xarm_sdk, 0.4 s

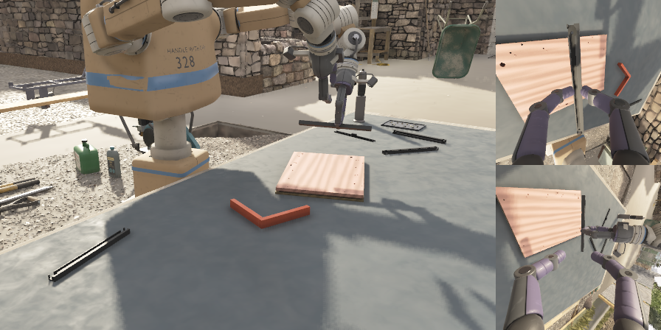R 510 -96 1023, 0 70 -71, 0 71 70, 40, tips 0 -28 146, 0 28 146. L 506 55 906, 0 -50 -87, 7 -86 50, 7, tips 0 11 145, 0 -13 146. Base. Camera 726 -1145 1196, -36 88 -33, 93 38 0
right.set_servo_cartesian([509.7, -95.6, 1022.9, 135.2, 0.2, -179.9])
right.set_gripper_position(268)
right.move_thumb(0.0, -28.4, 145.6)
right.move_index(0.0, 28.0, 146.3)
left.set_servo_cartesian([505.5, 55.5, 905.8, 150.0, 1.7, 3.4])
left.set_gripper_position(48)
left.move_thumb(0.0, 10.9, 144.8)
left.move_index(0.0, -12.9, 145.7)
base.move(0.0, 0.0, 0.0)

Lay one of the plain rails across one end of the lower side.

right.set_servo_cartesian([509.8, -95.2, 1023.3, 135.3, 0.1, -179.8])
right.set_gripper_position(266)
right.move_thumb(0.0, -28.5, 145.5)
right.move_index(0.0, 28.1, 146.3)
left.set_servo_cartesian([487.6, 98.6, 872.3, 168.2, 1.2, 6.3])
left.set_gripper_position(0)
left.move_thumb(0.0, -18.7, 126.3)
left.move_index(0.0, 30.1, 114.7)
base.move(0.1, 0.1, 0.0)
